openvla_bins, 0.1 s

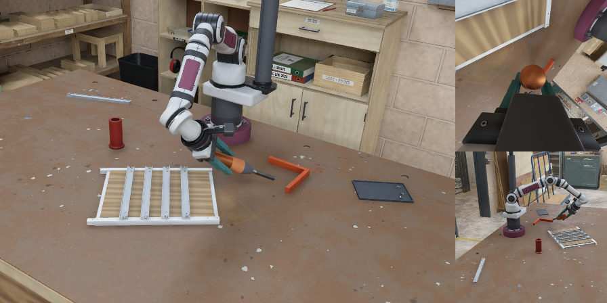R 2 28 1231, 46 41 79, 12 -91 40, 37. Camera 690, 6 -89 -46

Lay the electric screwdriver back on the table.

140 136 126 116 129 109 0
